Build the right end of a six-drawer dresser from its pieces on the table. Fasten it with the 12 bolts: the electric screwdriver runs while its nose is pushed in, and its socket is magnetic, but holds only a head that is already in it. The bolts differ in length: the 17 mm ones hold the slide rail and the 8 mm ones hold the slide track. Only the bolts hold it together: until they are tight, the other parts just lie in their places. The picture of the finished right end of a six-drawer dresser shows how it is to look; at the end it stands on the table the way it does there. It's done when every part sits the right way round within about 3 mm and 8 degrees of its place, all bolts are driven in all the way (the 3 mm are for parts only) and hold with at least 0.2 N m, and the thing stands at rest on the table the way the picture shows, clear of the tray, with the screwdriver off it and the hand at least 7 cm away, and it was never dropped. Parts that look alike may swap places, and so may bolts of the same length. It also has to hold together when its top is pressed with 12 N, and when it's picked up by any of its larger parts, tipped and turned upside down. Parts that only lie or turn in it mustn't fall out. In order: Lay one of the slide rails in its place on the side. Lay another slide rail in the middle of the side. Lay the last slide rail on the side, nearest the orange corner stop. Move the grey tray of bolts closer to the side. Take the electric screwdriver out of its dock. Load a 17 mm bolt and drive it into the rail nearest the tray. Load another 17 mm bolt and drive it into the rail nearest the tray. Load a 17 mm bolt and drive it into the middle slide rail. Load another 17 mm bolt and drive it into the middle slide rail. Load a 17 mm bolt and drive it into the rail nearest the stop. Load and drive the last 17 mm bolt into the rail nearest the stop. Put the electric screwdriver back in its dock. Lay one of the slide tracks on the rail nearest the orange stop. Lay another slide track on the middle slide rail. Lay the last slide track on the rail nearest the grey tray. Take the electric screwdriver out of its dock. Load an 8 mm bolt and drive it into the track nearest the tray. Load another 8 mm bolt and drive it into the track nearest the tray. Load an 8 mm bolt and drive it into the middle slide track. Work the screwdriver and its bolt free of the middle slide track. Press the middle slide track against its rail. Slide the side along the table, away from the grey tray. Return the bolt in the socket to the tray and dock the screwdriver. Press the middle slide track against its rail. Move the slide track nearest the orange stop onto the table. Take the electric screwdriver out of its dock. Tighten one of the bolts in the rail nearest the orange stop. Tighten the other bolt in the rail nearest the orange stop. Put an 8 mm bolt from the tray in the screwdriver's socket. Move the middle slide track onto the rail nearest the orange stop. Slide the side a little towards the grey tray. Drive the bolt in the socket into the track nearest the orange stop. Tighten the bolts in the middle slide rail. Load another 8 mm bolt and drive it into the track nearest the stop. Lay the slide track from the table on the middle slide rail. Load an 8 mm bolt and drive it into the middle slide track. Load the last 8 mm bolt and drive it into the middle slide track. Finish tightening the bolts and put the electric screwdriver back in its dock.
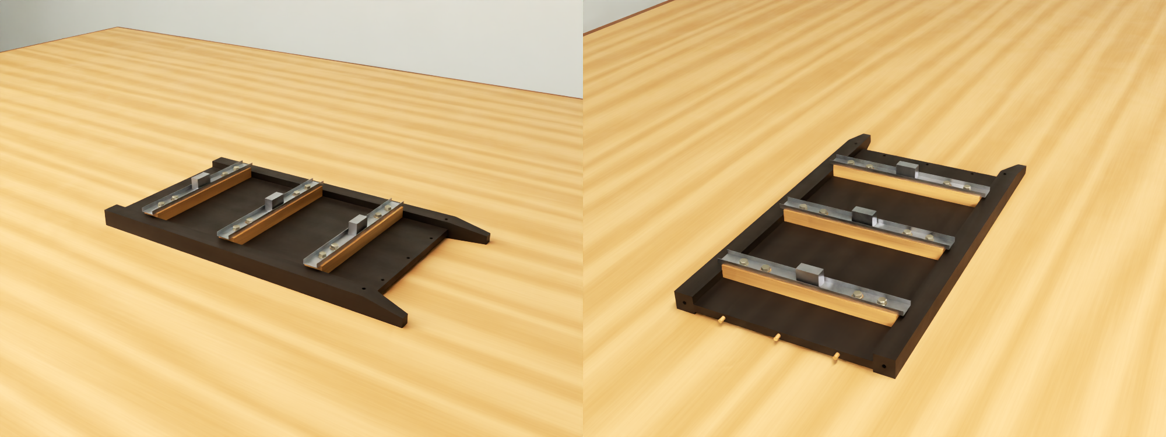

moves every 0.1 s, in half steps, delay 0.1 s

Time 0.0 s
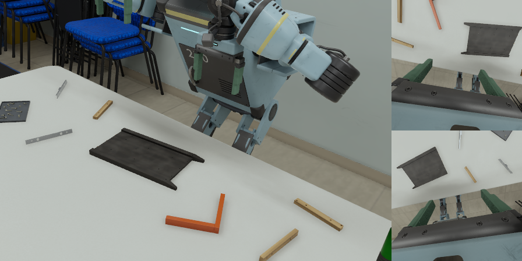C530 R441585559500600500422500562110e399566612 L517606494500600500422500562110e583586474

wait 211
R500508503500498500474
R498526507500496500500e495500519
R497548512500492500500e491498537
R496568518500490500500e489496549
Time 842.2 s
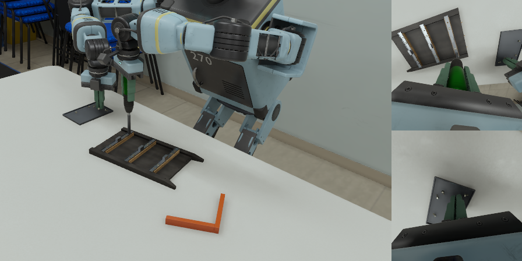C530 R423672578500600501599500488002e396604649 L455639534500600500448500585031e524578500

hold
R499498498 L499508498
hold
hold
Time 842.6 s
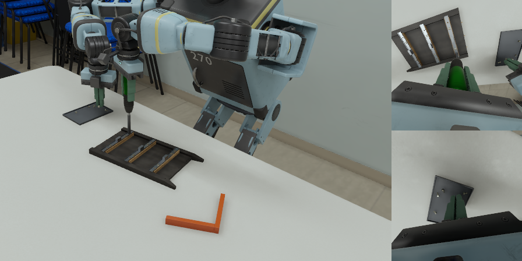C530 R423670578500600500599500488002e396604649 L455639534500600500448500585031e523578500

L500508500
hold
hold
hold
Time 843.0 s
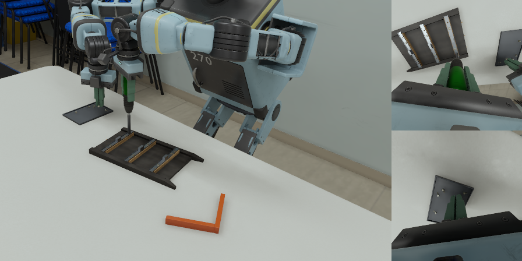C530 R423670578500600500599500488002e396604649 L455639534500600500448500585031e523578500

L500504497
L500500497
L502498499
L502498499
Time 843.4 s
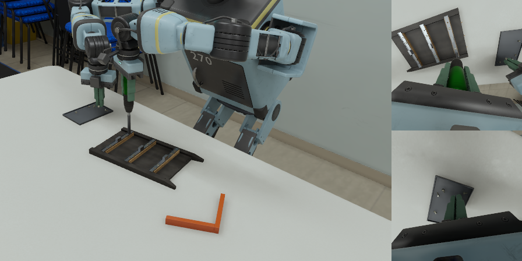C530 R423670578500600500599500488002e396604649 L455639534500600500448500585031e524578499

hold
hold
hold
hold
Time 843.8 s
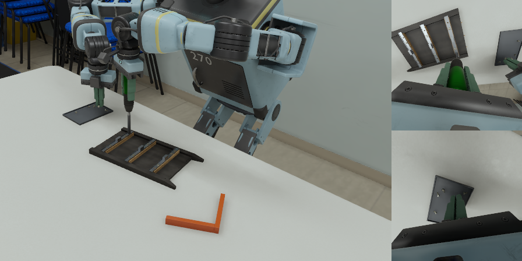C530 R423670578500600501599500488002e396604649 L455638534500600500448500585031e524577499

hold
hold
hold
hold
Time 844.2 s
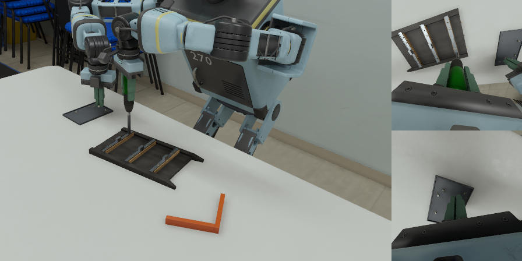C530 R423670578500600501599500488002e396604649 L455638534500600500448500585031e524577499

hold
hold
hold
hold
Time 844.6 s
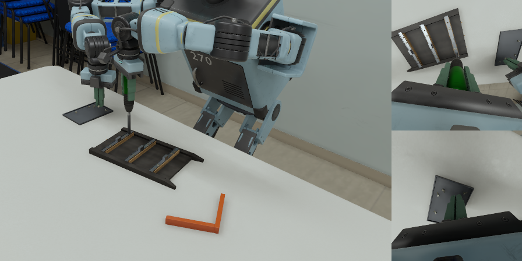C530 R423670578500600501599500488002e396604649 L455638534500600500448500585031e524577499

hold
hold
hold
hold
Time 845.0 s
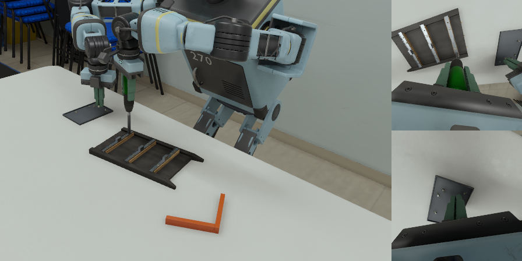C530 R423670578500600501599500488002e396604649 L455638534500600501448500585031e524577499

hold
hold
hold
hold
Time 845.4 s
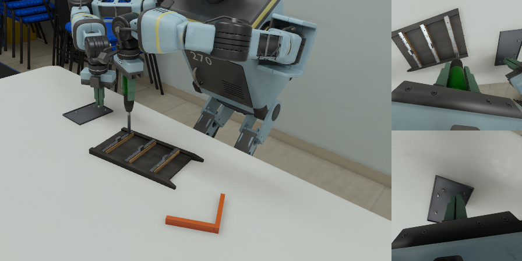C530 R423670578500600501599500488002e396604649 L455638534500600501448499585031e524577499

hold
hold
hold
hold
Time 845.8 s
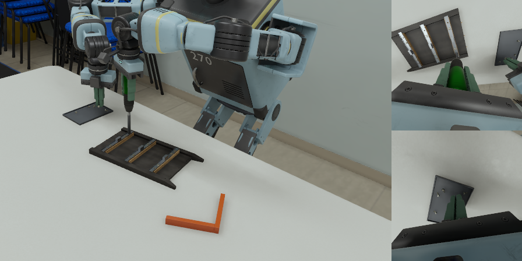C530 R423670578500600501599500488002e396604649 L455638534500600501448499585031e524577499

hold
hold
hold
hold
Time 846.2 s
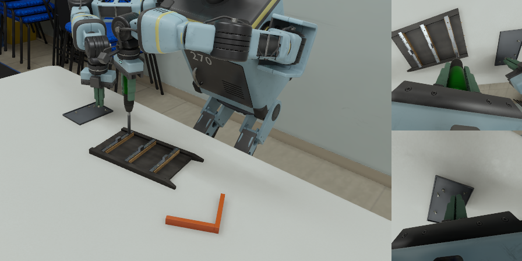C530 R423670578500600501599500488002e396604649 L455638534500600501448499585031e524577499

hold
hold
hold
hold
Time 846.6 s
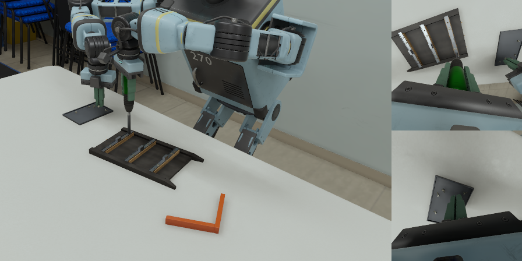C530 R423670578500600501599500488002e396604649 L455638534500600501448499585031e524577499

hold
hold
hold
hold
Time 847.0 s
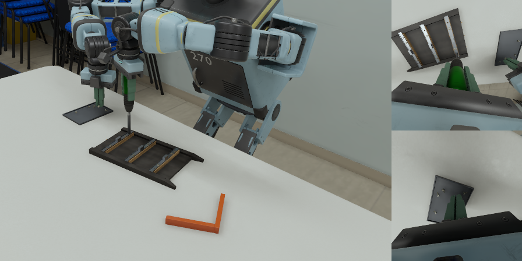C530 R423670578500600501599500488002e396604649 L455638534500600501448499585031e524577499

hold
hold
hold
hold
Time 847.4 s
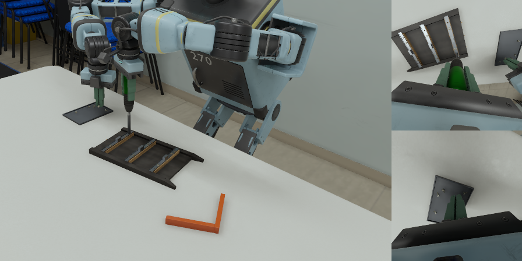C530 R423670578500600501599500488002e396604649 L455638534500600501448500585031e524577499

hold
hold
hold
hold
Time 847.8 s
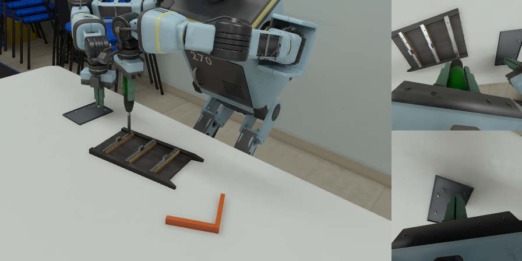C530 R423670578500600501599500488002e396604649 L455638534500600501448500585031e524577499

hold
hold
hold
hold
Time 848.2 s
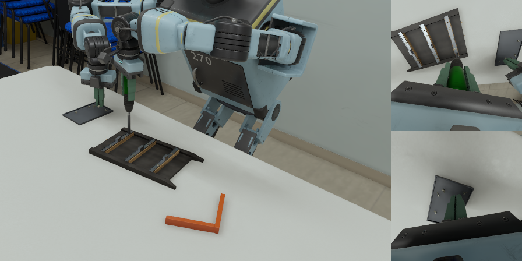C530 R423670578500600501599500488002e396604649 L455638534500600501448500585031e524577499

hold
hold
hold
hold
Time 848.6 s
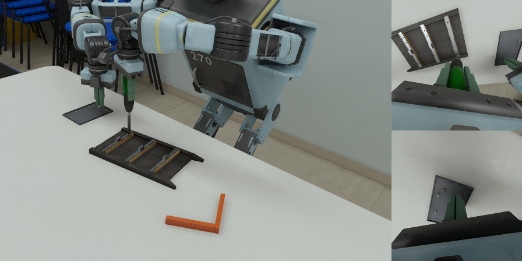C530 R423670578500600501599500488002e396604649 L455638534500600501448500585031e524577499

hold
hold
hold
hold
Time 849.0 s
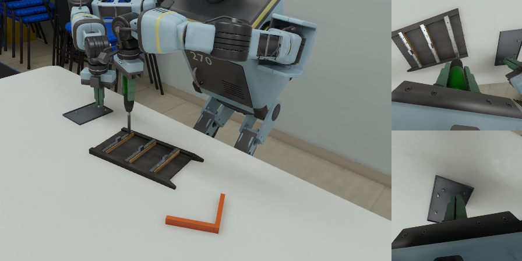C530 R423670578500600501599500488002e396604649 L455638534500600501448500585031e524577499

hold
hold
hold
L499500498
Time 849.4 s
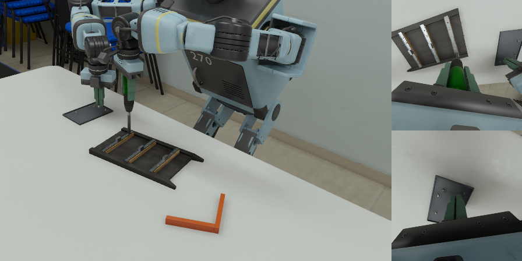C530 R423670578500600501599500488002e396604649 L455638534500600501448500585031e524577499

L498498501
L502498506492500503500
L508498514485500507500
L512502521479500512500
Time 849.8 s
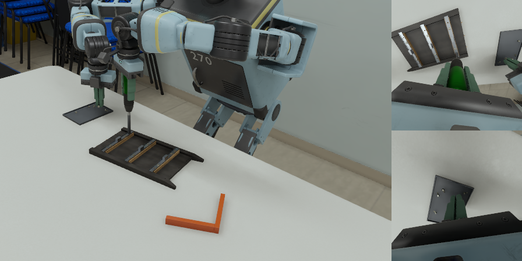C530 R423670578500600501599500488002e396604649 L455638534499600499448501585031e524577500

L515504526474500515500
L518506529470500516500e491460525
L517506528470500516500
L517508528470500516500
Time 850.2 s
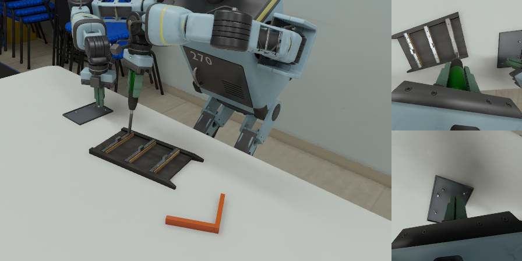C530 R423670578500600501599500488002e396604649 L459639540489598481447511584031e523570503

L517510528471500515500
L514508522477500513500
R500498500 L510502515485500507500
R500482500 L503496508492500503500
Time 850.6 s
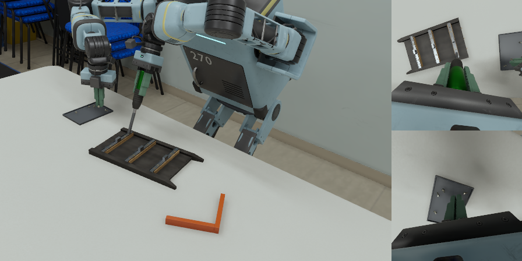C530 R423670578500600501599500488002e396604649 L462641546478590462446521581031e519565510

R504462499498496497500 L501490504
R525446483482482481500 L501482502502500499500e505486503
R548438465464466464500 L502474499503498498500
R565442454450454455500 L502466493508500497500
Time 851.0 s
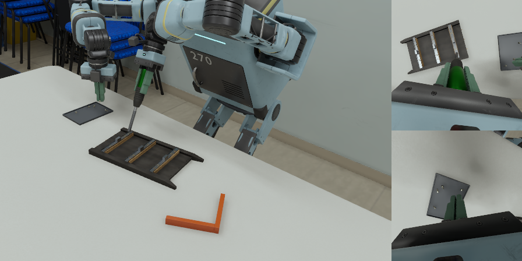C530 R426663577506600496600493494002e396602651 L462639547477589460446523581031e519563512

R570450447439450451500 L506460488512500493500
R571454442430450453500 L508444481520500490500
R572456439425456460500e507524525 L511432479525500486500
R568466441424464465500 L514426476526500485500
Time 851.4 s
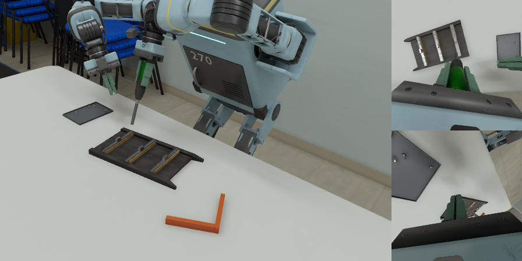C530 R440651566545582465587468537002e397604660 L464630544482593468446518582031e524561507

R565478447428472470500 L513430477526500485500
R568486447428476473500 L511438481523500487500
R572492443427482476500 L510450484517500489500e521494488
R573498440437488481500 L510458487515500490500
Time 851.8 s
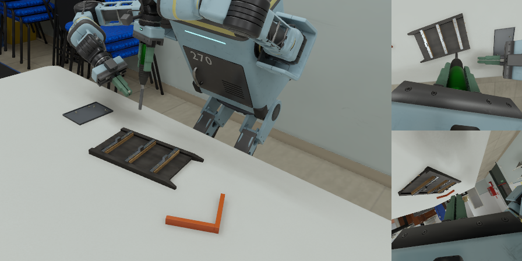C530 R455645554571544445568480571002e399614659 L466615540492599487448507585031e532561501

R572502443455494485500 L511462491514500492500
R566504451474498490500 L513470495512500493500
R552506462489500496500e507530451 L520482497509500495500
R534504476 L519492498506498498500
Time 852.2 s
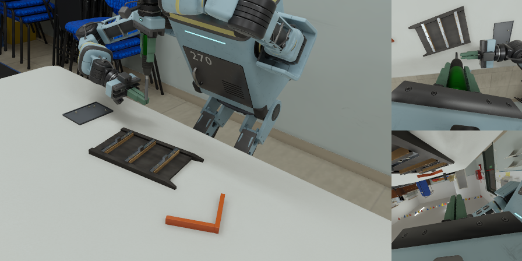C530 R470645542578514439562499578002e403632649 L469607538499600497448502586031e535560499

R516502488 L511498501
hold
hold
hold
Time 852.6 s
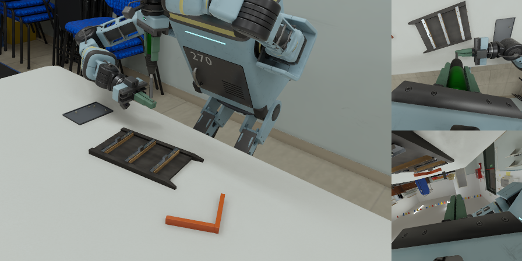C530 R474646539578513438562499578002e403633644 L471607538500600500448500585031e537561498

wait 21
L503500500
L508502504
L511504504
L509504505
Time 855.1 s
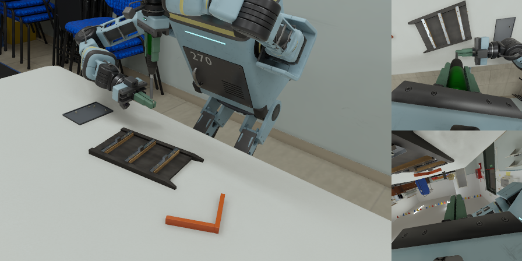C530 R474646539578514439562499578002e403633644 L472607538500600500448500585031e537561497

L507506502
L504506502
L500506500
L500508500
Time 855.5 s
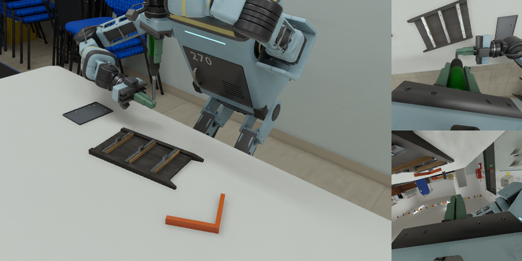C530 R474646539578514439562499578002e403633644 L474609539500600500448500585031e538561496

L500510500e500498500
L500510500
L498512501
L498514501
